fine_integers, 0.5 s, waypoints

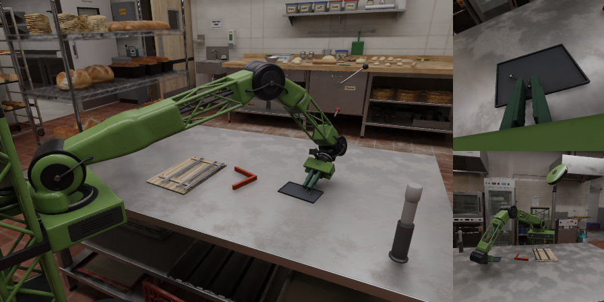R 817 -330 11, -87 -11 -48, -12 99 0, 12. Base. Camera -80 -922 601, 60 71 -38, 76 -65 -3
81743,-32955,1053,1275,-20703,738,1190,0,0,0

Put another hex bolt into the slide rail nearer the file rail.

81721,-32943,755,1249,-20698,777,590,-6,15,0
